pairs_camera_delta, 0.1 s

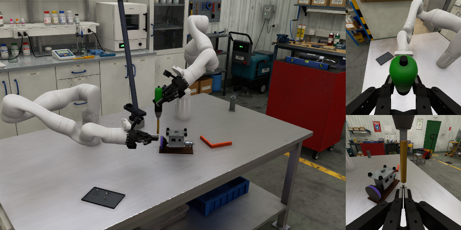R -93 109 1540, 88 8 47, 42 34 -84, 2. L -62 -67 1484, -77 63 -14, -43 -34 83, 34. Camera 804, 4 -93 -36

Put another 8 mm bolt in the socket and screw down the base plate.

R: position x=+0 y=+0 z=+0 grip=-2 | L: position x=+0 y=+4 z=+2 rotation rx=+0.0 ry=+0.0 rz=-0.1 grip=-34
